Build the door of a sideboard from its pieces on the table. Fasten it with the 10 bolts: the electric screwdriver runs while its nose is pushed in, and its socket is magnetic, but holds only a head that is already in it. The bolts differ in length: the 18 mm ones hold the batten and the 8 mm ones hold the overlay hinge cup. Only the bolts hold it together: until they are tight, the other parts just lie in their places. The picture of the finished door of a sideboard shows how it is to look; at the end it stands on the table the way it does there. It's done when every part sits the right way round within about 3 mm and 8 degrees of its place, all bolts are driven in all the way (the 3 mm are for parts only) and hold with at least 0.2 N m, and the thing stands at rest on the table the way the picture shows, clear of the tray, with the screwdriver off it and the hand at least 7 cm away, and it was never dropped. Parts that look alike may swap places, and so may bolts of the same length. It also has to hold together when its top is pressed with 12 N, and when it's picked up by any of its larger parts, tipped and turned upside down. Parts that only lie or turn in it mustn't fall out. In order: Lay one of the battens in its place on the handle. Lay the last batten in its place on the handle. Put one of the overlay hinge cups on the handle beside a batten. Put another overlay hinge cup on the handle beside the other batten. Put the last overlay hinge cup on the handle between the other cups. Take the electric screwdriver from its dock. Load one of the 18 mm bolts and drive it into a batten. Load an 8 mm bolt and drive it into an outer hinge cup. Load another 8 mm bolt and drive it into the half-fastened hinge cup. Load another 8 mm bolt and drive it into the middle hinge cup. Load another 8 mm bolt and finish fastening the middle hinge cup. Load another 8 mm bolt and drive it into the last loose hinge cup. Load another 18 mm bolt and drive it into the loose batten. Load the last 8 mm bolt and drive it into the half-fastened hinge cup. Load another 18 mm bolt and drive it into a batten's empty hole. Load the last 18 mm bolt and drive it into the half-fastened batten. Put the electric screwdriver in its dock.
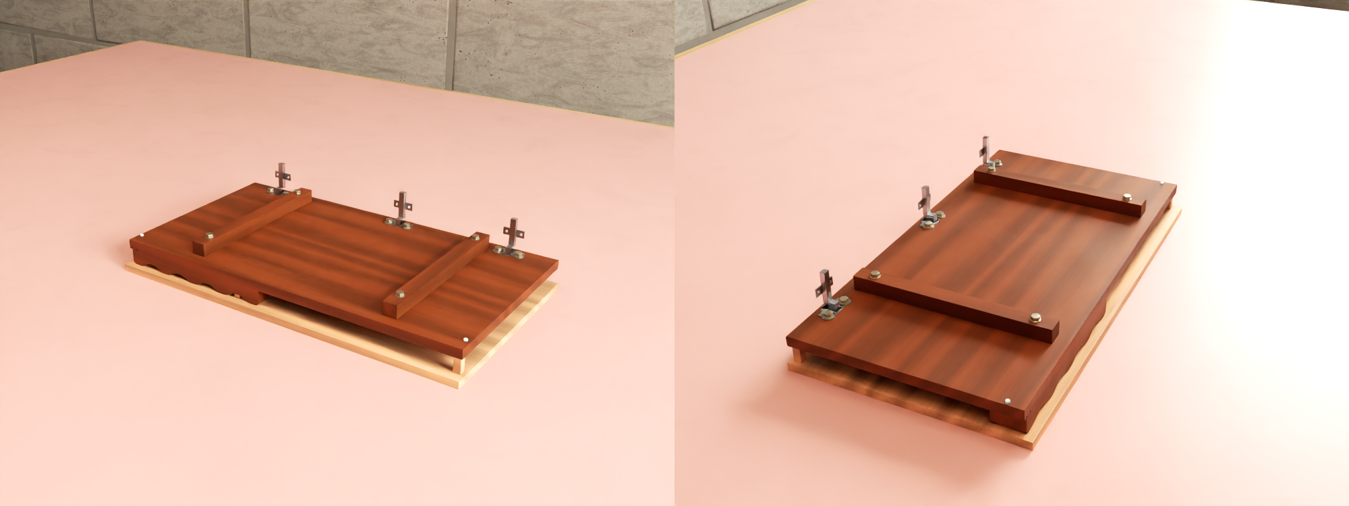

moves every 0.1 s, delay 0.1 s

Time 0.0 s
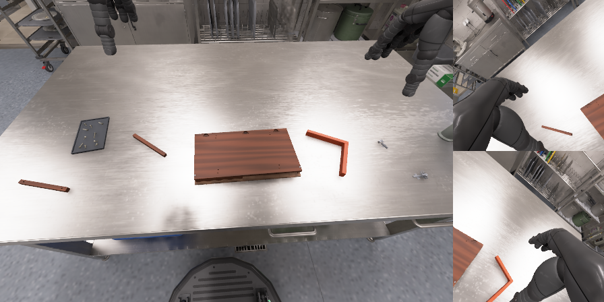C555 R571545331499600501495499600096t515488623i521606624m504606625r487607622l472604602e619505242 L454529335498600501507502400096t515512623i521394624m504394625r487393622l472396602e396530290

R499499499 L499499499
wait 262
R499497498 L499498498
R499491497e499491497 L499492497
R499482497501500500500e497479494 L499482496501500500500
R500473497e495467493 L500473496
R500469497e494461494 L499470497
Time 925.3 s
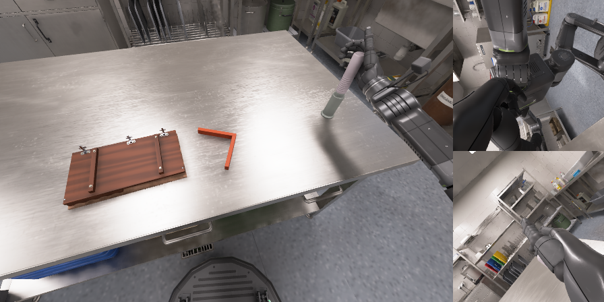C554 R586568392420494559560485579000t565595580i523578605m505581610r487575605l468567591e624583269 L425550263579556525469502595039t515490616i515416616m506457574r490459566l478461559e366551211

hold
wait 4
Rt500499500i501509505m500504503r500501500
Rt502497502i504531508m500522509r499511506l499503502
Rt503494505i508552499m501550504r496536508l495518508
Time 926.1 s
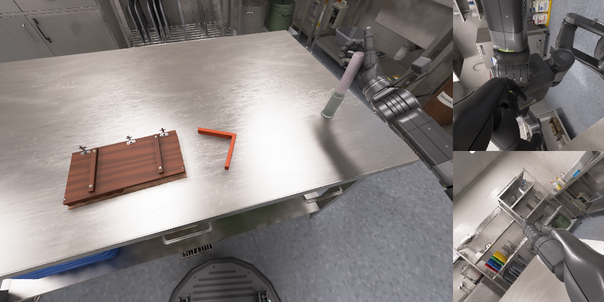C554 R586568392420494559560485579000t564595580i523585608m504587613r487579606l468569591e624583269 L425550263579556525469502595039t515490616i515416616m506457574r490459566l478461559e366551211

Rt505494505i510553484m501560490r493556497l489539504
Ri507534480m501549478r492553485l485548490
Ri504514487r494532482l487536483
Rt500499502i501505495m500509490
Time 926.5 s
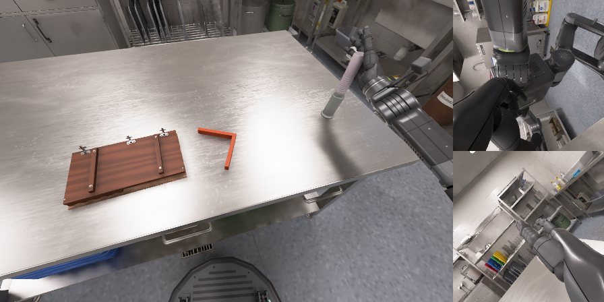C554 R586568392420494559560485579044t569589585i533643596m505652603r479639603l455614592e624583269 L425550263579556525469502595039t515490616i515416616m506457574r490459566l478461559e366551211

Rr499506493l497505494
hold
R504499500
R511498500
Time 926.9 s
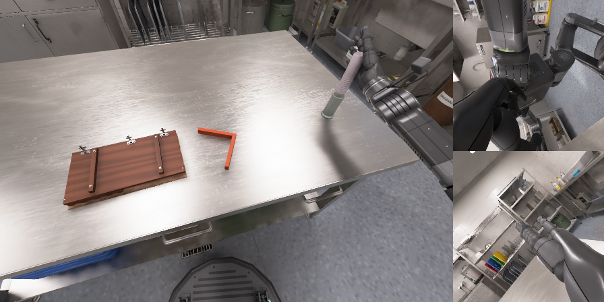C554 R586568392420494559560485579049t569588587i534646593m505657598r477648593l450624582e624583269 L425550263579556525469502595039t515490616i515416616m506457574r490459566l478461559e366551211

R521497499
R530497498
R538498496
R543498493
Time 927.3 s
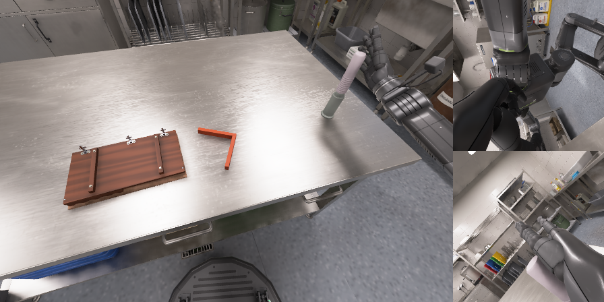C554 R594568392420494559560485579049t569588587i534646593m505657598r477648593l450624582e626579268 L425550263579556525469502595039t515490616i515416616m506457574r490459566l478461559e366551211

R541498492
R537498492
R530498494
R525498494
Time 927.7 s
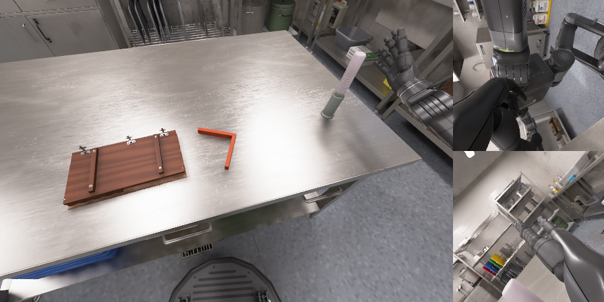C554 R610568389420494559560485579049t569588587i534646593m505657598r477648593l450624582e630572265 L425550263579556525469502595039t515490616i515416616m506457574r490459566l478461559e366551211

R518499496
R512499497
R505499498
hold
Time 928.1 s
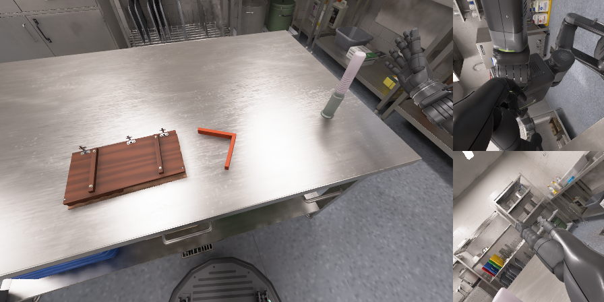C554 R616567387420494559559485579049t569588587i534646593m505657598r477648593l450624582e631570264 L425550263579556525469502595039t515490616i515416616m506457574r490459566l478461559e366551211

hold
R500499500
hold
hold
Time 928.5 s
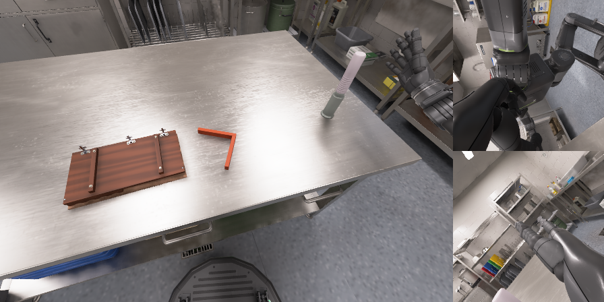C554 R617567387420494559560485579049t569588587i534646593m505657598r477648593l450624582e631570264 L425550263579556525469502595039t515490616i515416616m506457574r490459566l478461559e366551211

hold
hold
hold
hold
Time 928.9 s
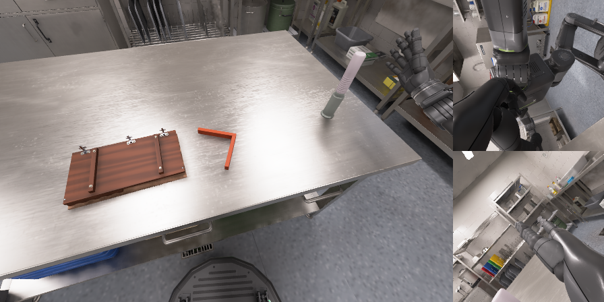C554 R617567387420494559560485579049t569588587i534646593m505657598r477648593l450624582e631570264 L425550263579556525469502595039t515490616i515416616m506457574r490459566l478461559e366551211

done
